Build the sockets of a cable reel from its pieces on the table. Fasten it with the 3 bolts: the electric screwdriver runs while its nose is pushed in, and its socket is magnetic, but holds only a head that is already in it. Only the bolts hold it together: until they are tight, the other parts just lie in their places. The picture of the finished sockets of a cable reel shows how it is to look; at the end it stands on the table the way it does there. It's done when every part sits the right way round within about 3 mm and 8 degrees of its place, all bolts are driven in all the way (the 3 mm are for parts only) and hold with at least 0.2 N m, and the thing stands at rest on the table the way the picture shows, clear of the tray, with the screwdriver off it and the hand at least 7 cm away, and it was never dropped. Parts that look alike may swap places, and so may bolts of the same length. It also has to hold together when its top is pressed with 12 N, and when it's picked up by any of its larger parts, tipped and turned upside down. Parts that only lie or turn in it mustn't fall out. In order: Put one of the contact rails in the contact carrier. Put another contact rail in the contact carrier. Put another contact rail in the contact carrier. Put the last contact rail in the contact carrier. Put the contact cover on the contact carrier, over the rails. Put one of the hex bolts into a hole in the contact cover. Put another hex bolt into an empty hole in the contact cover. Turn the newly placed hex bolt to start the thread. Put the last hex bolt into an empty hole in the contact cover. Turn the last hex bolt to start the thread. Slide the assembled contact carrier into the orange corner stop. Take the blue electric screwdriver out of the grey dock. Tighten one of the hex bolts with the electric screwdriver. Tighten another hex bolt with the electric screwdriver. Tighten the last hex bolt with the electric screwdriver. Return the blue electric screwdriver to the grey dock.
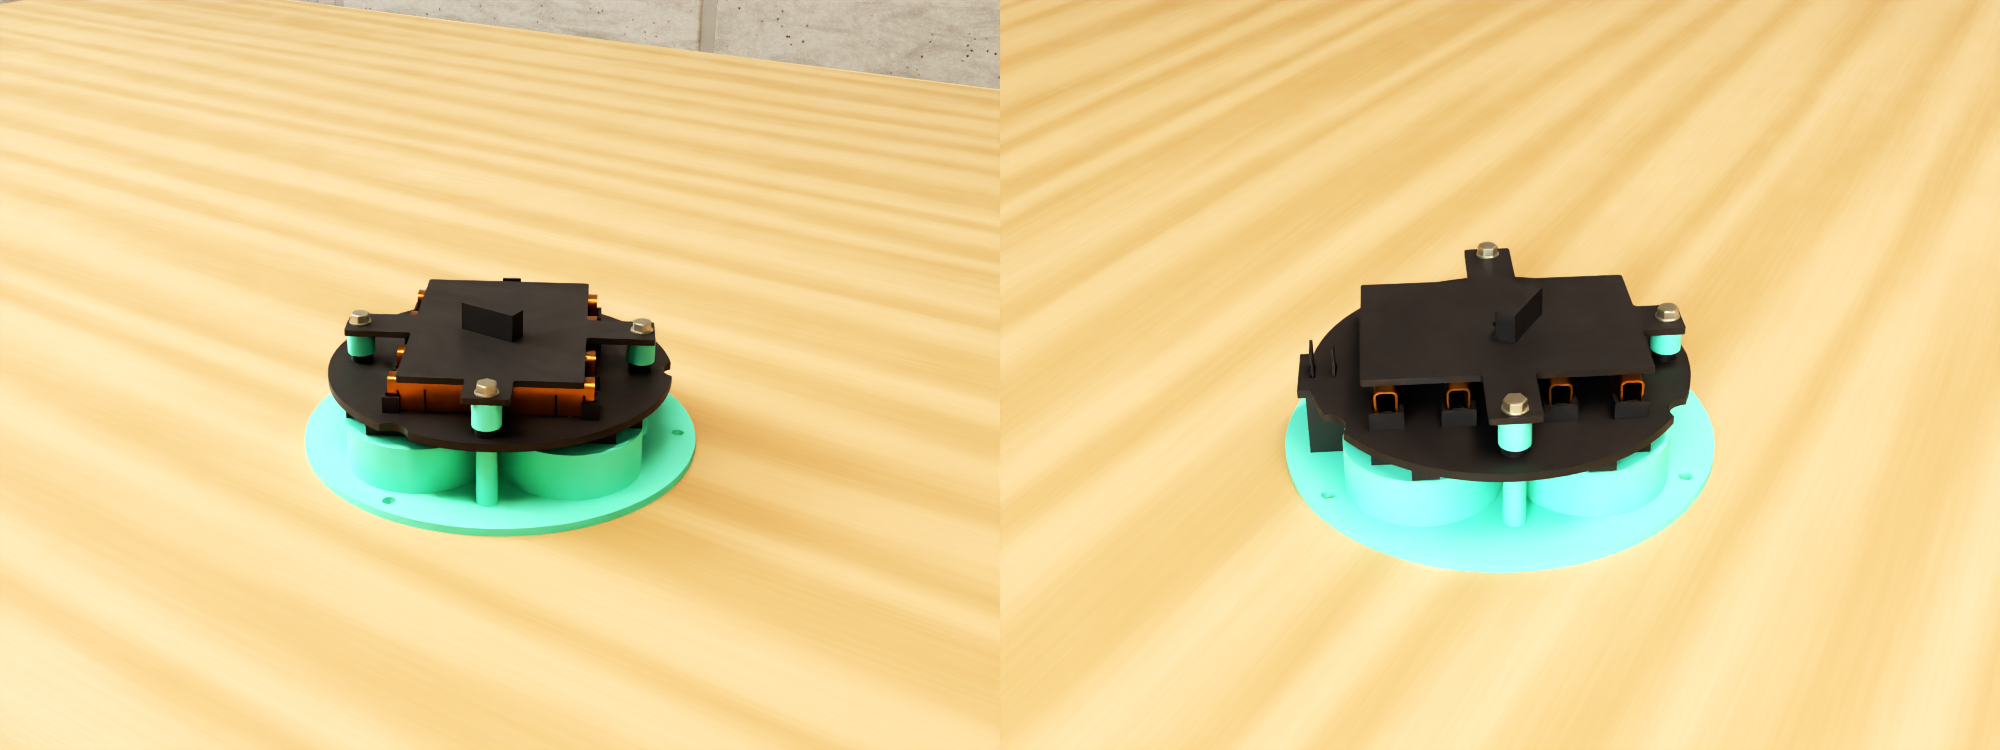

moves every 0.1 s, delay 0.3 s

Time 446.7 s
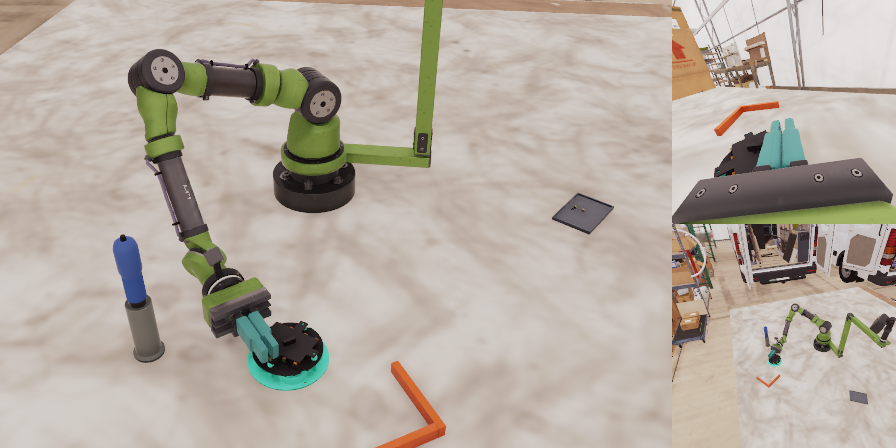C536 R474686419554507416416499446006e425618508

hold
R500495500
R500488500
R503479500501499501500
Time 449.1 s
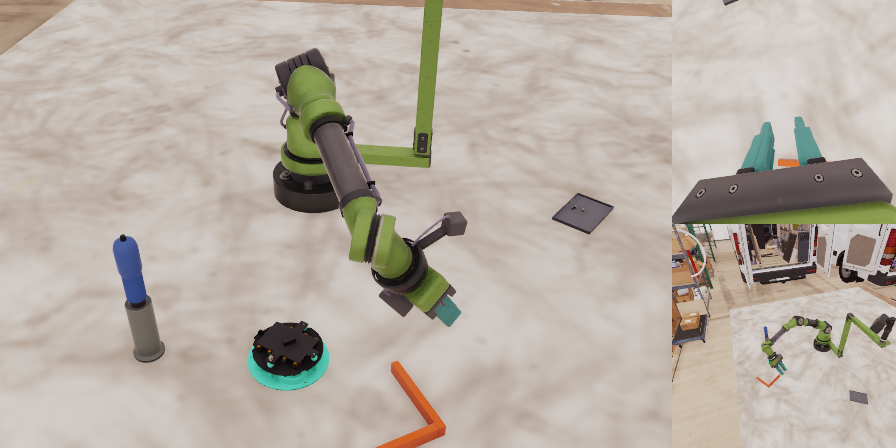C536 R536671426547581534560498420030e487607479

R532500533494460502500
R530500535494461501500
R529499536494461500500
R528500537495461500500
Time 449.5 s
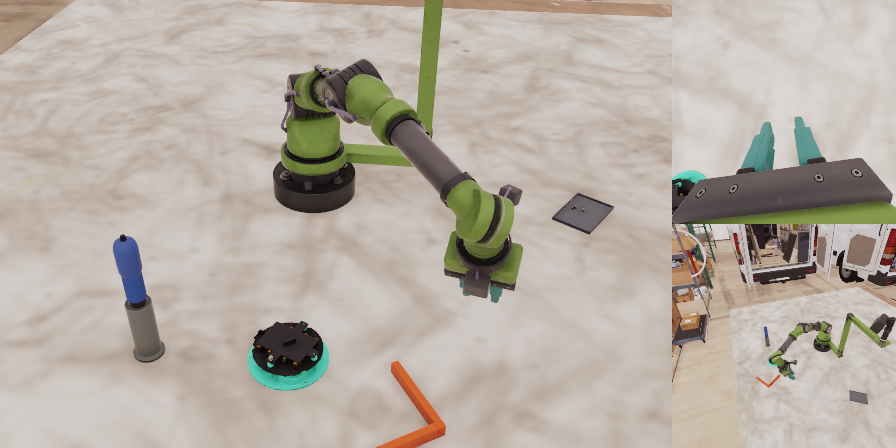C536 R553671438513589544596499472030e505611479

R528500537495462499500
R528500537495462498500
R528499538496461498500e516489518
R529500538497461497500
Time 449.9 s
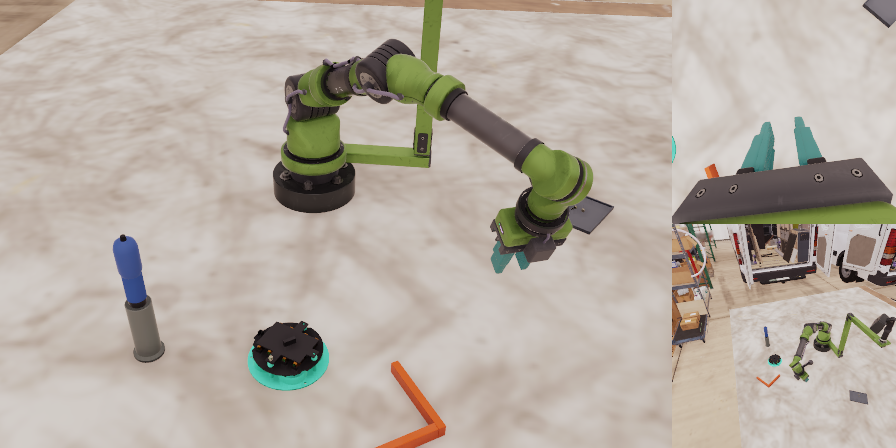C536 R564671452492592538597500522030e517607487

R529500538498462497500
R529500538498462497500
R529500538498461496500
R529500538499460496500
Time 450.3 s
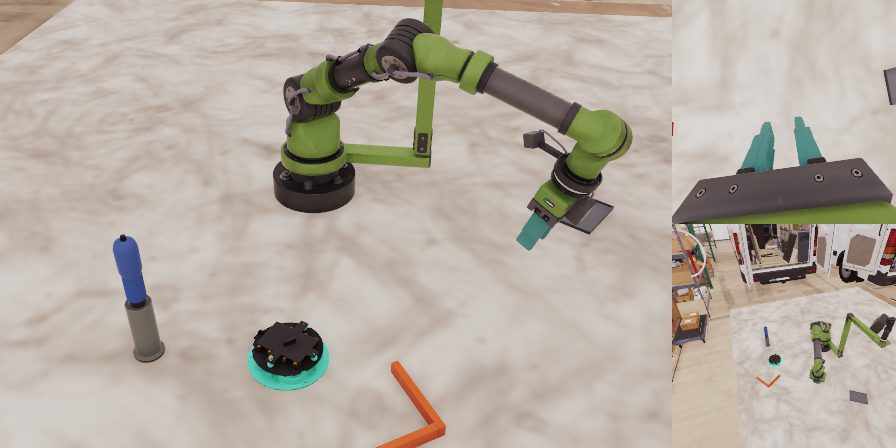C536 R578671470476595521564500577030e525602495

R529500538499460495500
R530500538500460494500
R531500538501459494500
R531500539502459494500e509501510
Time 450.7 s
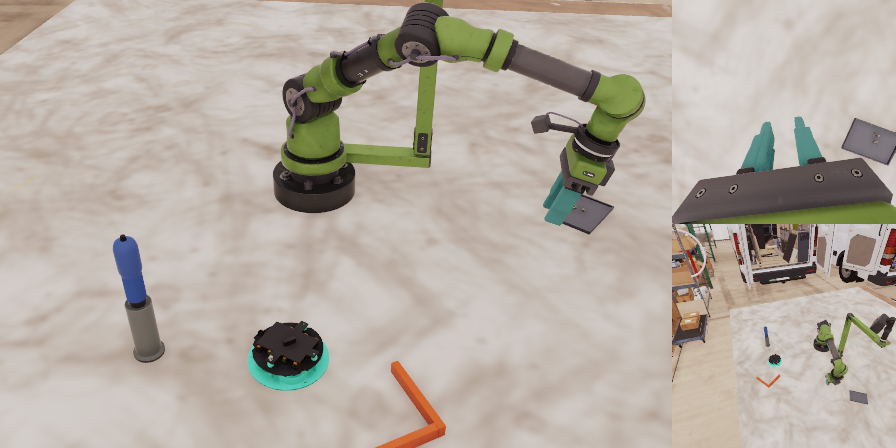C536 R591671486474596503511500599030e531599503

R530500540503459493500e507505503
R530502539505460493500
R529506538506461493500e510511499
R525514533506466494500e511518494
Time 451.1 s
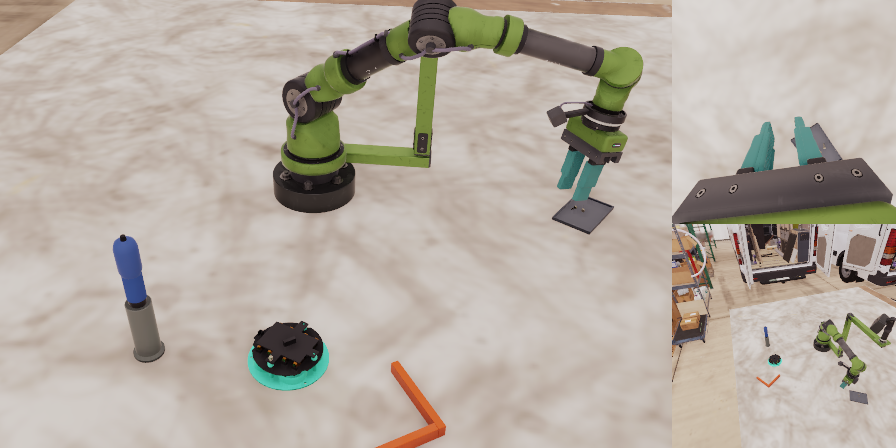C536 R604671503484598491452500588030e536598510

R520523527506472496500
R515529519505480497500
R510532514504487498500
R506532508502493499500
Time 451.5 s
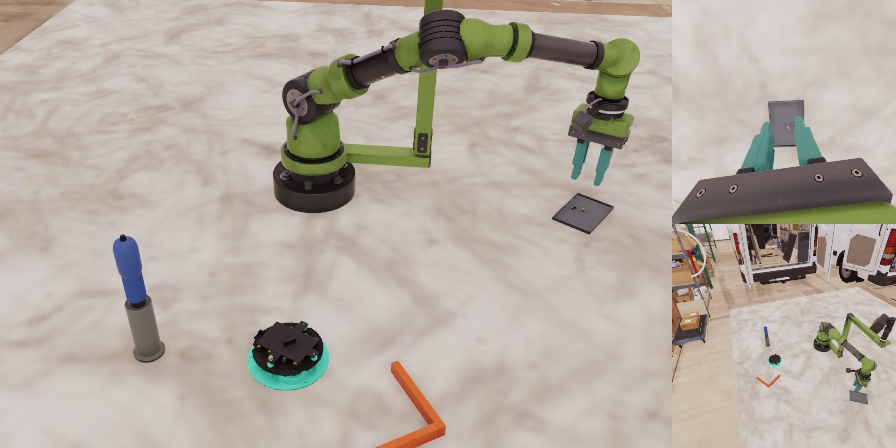C536 R615675518497600495414500550030e540603509

R503531504501496499500
R501525501
R500518499e502512494
R501509499
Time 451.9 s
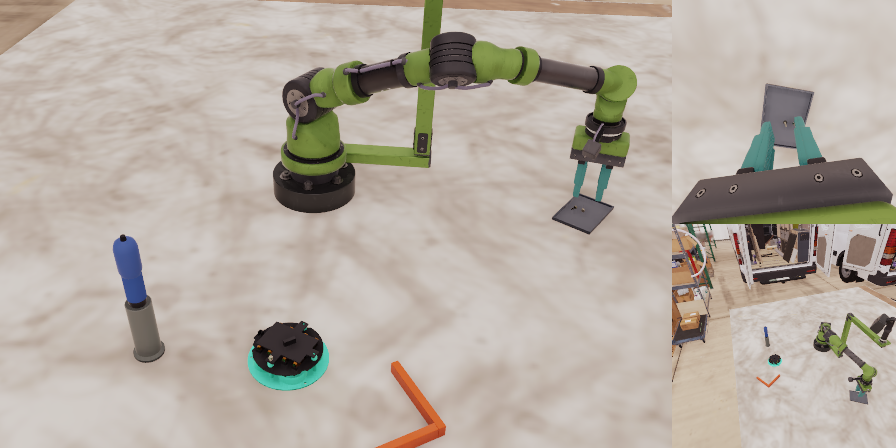C536 R619688523500600499406500534030e545611508

R500503500
R500500500
hold
hold
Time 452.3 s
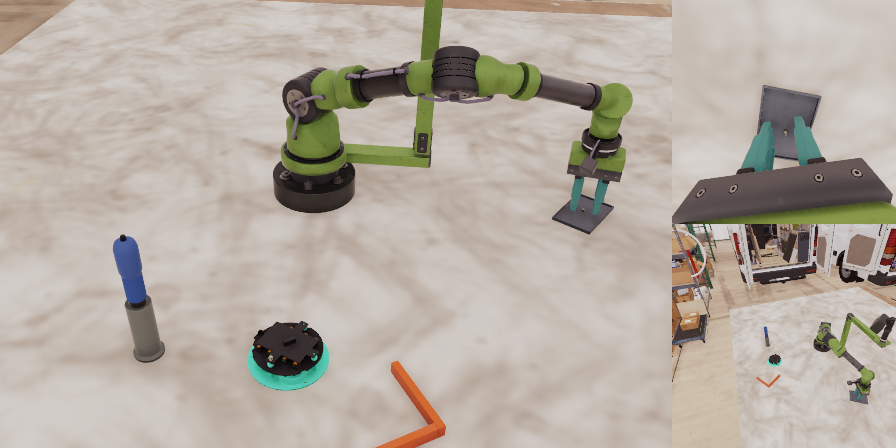C536 R619695523500600499406501533030e546616506

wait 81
R500500500500500500483
R500502499
R499503498
R499504497
R500504497
R500503498
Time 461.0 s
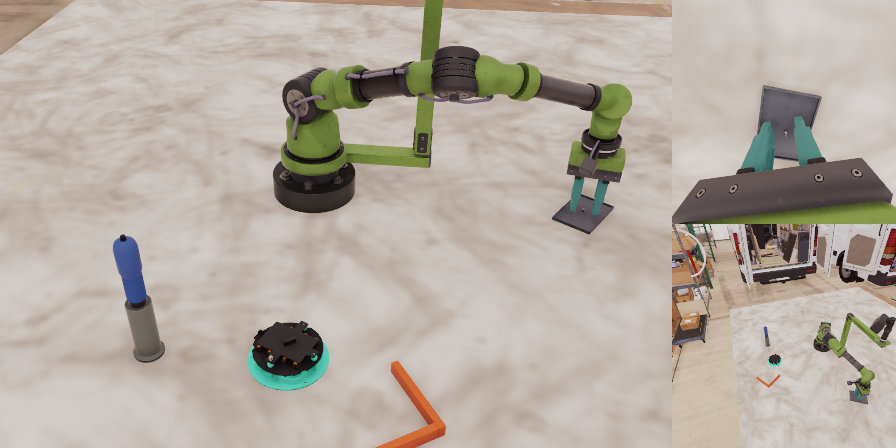C536 R619695523500600499406501533030e546616506

R500502499
R500503500
R500503500
R501502501
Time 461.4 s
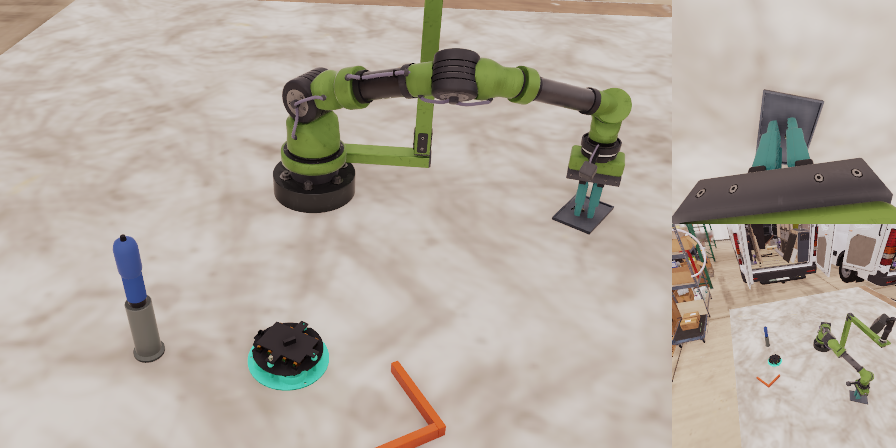C536 R619697522500600499406501533013e546617506

R501501502
R501501503
R501500502500500500487
R501500501
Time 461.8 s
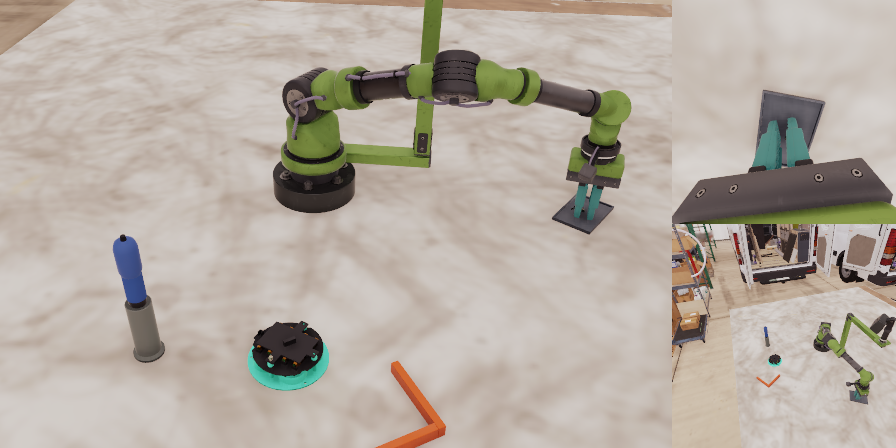C536 R619698522500600499406501533013e546617506

hold
hold
hold
hold
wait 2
